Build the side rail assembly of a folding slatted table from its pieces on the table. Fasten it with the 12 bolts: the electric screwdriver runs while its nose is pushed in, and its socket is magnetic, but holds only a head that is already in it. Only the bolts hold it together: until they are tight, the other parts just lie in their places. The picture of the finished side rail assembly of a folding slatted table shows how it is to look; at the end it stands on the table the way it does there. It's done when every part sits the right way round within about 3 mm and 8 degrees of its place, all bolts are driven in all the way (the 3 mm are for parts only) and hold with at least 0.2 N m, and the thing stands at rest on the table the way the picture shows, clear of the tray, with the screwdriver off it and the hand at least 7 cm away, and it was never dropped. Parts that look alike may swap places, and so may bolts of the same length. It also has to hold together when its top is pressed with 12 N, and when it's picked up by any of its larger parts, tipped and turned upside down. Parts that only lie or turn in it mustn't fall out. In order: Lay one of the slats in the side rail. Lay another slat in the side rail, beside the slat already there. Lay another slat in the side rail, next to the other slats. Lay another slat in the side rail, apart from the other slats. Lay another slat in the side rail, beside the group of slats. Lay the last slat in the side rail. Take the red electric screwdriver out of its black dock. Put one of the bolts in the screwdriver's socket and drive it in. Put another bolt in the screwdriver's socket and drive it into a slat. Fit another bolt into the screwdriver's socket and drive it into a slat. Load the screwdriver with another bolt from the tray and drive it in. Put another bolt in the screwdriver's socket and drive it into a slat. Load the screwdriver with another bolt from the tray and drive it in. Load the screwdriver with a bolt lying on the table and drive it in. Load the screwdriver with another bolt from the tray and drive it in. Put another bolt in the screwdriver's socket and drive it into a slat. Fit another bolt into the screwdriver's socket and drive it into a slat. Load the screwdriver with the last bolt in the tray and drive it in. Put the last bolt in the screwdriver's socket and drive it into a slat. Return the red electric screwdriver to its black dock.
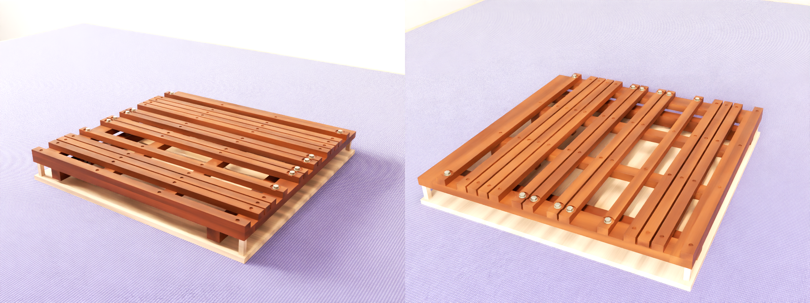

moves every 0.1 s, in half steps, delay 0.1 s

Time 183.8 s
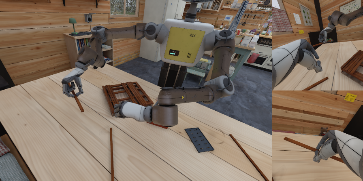C535 R434605379523592467421497438000t518541622i519562623m507549568r488547560e436551501 L491609355455577545587548505000t518461622i519437624m506453580r489456571e608575380

R573458490495460497500t498509496 L528474473506506506500
R573458490495460497500t498509496 L534472478506506506500
R573458490494460499500t498508496 L539474489504504505500
R573458490492460498500t498508496e497472486 L543474498504504505500e529500487
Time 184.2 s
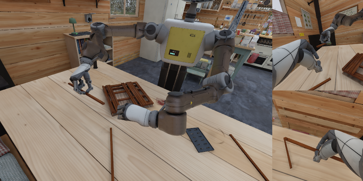C535 R449597377532590472442495419000t518541622i519562623m507549568r488547560e435545500 L496604349454573550586552503000t518461622i519437624m506453580r489456571e609573378

R573458490492460498500t498509497 L547476507506506506500
R574458489494462499500t498509497 L545476511506506506500
R574460489494462499500t498509497 L545480515506506506500
R574458489494460499500t498509496i501492496 L543480518506508506500
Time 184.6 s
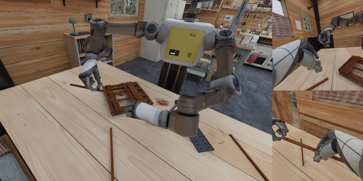C535 R464589375539589478466492406000t518541622i519562623m507549568r488547560e435540497 L505599351453570554584555502000t518461622i519437624m506453580r489456571e619576376

R574458489494460499500t498509496 L543482521508508507500
R575460487494460499500t499509496 L542482520508506507500
R575460487494462499500t499509496 L540484519506506506500
R575458487494462499500t499509496 L540482519506506506500e531508495
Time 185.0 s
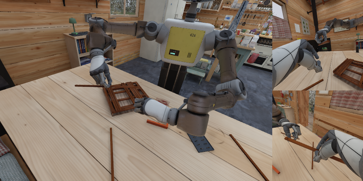C535 R478582373544588485491488401000t518541622i519562623m507549568r488547560e435539492 L512596354453566558581558501000t518461622i519437624m506453580r489456571e626579376

R575456487494460499500t499509496 L537482520506506506500
R577456488494460499500t499509496 L536482517504506505500
R575458487494462499500t499509496 L534484513505506503500
R575458487496462500500t498509496 L531484511505504503500
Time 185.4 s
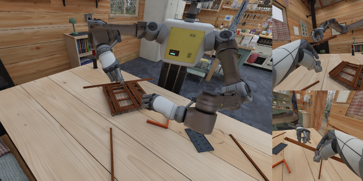C535 R493574371548588494518484403000t518541622i519562623m507549568r488547560e436541482 L520593358452562562579561500000t518461622i519437624m506453580r489456571e634582376

R577456488496462500500t498509496 L527486509
R579454489497466498500t498509496e519508425 L525486505501502503500
R576456490497474498500t498509496 L521486503
R568458492496482500500t498509496 L519486500502502501500
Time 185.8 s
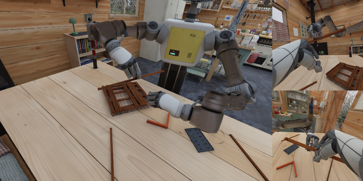C535 R511564368548587505545480413000t518541622i519562623m507549568r488547560e440543464 L526589360452560564578563499000t518461622i519437624m506453580r489456571e639582376

R555466493498490499500t498509496 L517490499
R541470497500494500500t498509496 L513490498
R523484500t498509496 L507494500
R509494501498500499500t498509496 L503496502
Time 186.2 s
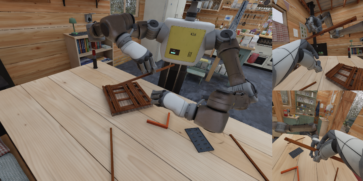C535 R521558367548588508552479417000t518541622i519562623m507549568r488547560e442542458 L528588359453559565578563499000t518461622i519437624m506453580r489456571e641582376

R503498502t498509496
Rt498509496
Rt498509496
Rt498509496
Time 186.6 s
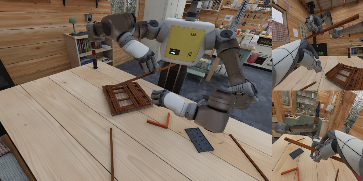C535 R521557367548587507551479417000t518541622i519562623m507549568r488547560e442542458 L528588359453559565578563499000t518461622i519437624m506453580r489456571e641582376

Rt498509496
Rt498509496
Rt498509496
Rt498509496
Rt498509496
Rt498509496
Rt498509496
Rt498509496
Rt498509496
Rt498509496
Rt498509496
Rt498509496
Rt498509496
Rt498509496
Rt498509496
Rt498509496
Rt498509496
Rt498509496
Rt498509496
Rt497509496
Rt497509496
Rt497509496
Rt497509496
Rt497509496
Rt497509496
Rt497509496
Rt497509496
Rt497509496
Rt497509496
Rt497509496
Rt497509496
Rt497509496
Rt497509496
Rt497509496
Rt497509496
Rt497509496
Rt497509496
Rt497509496
Rt497509496
Rt497509496
Rt497509496
Rt497509496
Rt497509496
Rt497509496
Rt497509496
Rt497509496
Rt497509496
Rt497509496
Rt497509496
Rt497509496
Rt497509496
Rt497510496
R501502505t496510496 L499500502
R495514520500498500500t497509496 L487502502
R488530535501494503500t497509496 L474504501
R481546551500484504500t497509496 L459498494497498501500
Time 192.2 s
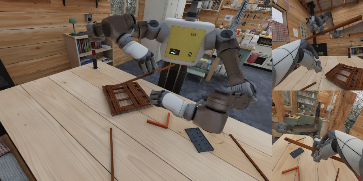C535 R520561370548588508553479418000t518541622i519562623m507549568r488547560e441544461 L525588359453559565578563499000t518461622i519437624m506453580r489456571e638581376

R477554561500474504500t497510496 L448488485495496501500
R475556565500468504500t497510496 L442476477495494501500
R477556566500464507500t497509496 L439468470492494502500
R478556568500462507500t497509496 L438464467490492501500
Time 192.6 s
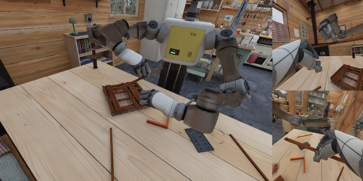C535 R515572382543589516568480429000t518541622i519562623m507549568r488547560e439547468 L515585355451561563578563499000t518461622i519437624m506453580r489456571e628578375

R480556569500460507500t497509496 L436462466490492501500
R477556570500460507500t497510496 L433462472490492501500
R475556569500460507500t497510496 L431468482489492503500
R475556569500462507500t497509496 L432486501489492503500
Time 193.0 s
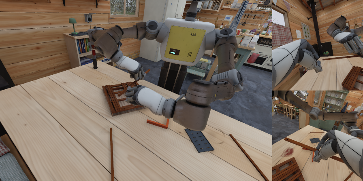C535 R508586399531592526587484454000t518541622i519562623m507549568r488547560e438553475 L498578347447565555577564499000t518461622i519437624m506453580r489456571e608563375

R476556567500462507500t497509496 L440510522490492501500e455486517
R478556568499460509500t497510496e500510512 L459534541490490501500
R478556568501460510500t497510496 L479550550490490501500
R478556568502460508500t497509496 L496560554491492504500
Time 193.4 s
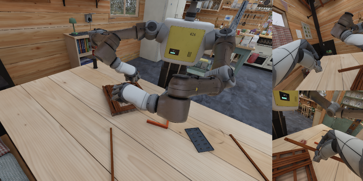C535 R501598413517593532597489480000t518541622i519562623m507549568r488547560e438554480 L488584353444568548577564498000t518461622i519437624m506453580r489456571e606567378

R478556568500460507500t497509496 L503566553491492504500
R475558569499462509500t497509496 L503568553492492502500
R474558571499462509500t497510496 L503566553492492502500e529556517
R476558572500460507500t497510496 L506566552492494502500
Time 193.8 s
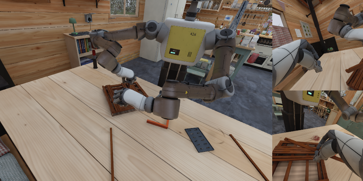C535 R495611427503594534600494507000t518541622i519562623m507549568r488547560e438557485 L487599364441570540576565499000t518461622i519437624m506453580r489456571e614581381

R479560567500462507500t497509496 L506566548492494502500
R482566561499464509500t497509496 L504560544492494502500
R484570554499466509500t497509496 L499554541495494501500
R488568539500476504500t497510496 L496544535495496501500
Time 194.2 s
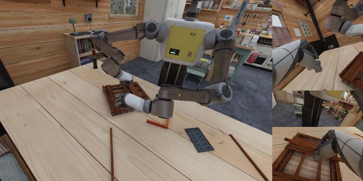C535 R490625440490594533594499533000t518541622i519562623m507549568r488547560e438562489 L487612373439571534575566498000t518461622i519437624m506453580r489456571e618591386

R492558525501486503500t497510496 L494536526e492516514
R497542512t497509496 L494524518
R502524504t497509496 L496514511
R503514502499500502500t497509496 L498506508
